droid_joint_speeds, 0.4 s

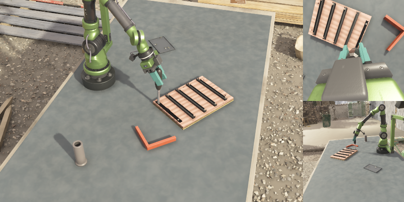R joints 5 -3 -17 132 12 29 -41, 356 -109 161, 47 -3 -88, -7 -100 -1, 34. Camera 716 -1380 1203, -23 71 -66, 96 29 -2

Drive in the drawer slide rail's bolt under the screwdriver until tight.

[0.00, -0.02, 0.00, -0.01, -0.03, 0.03, 0.02, 1.00]
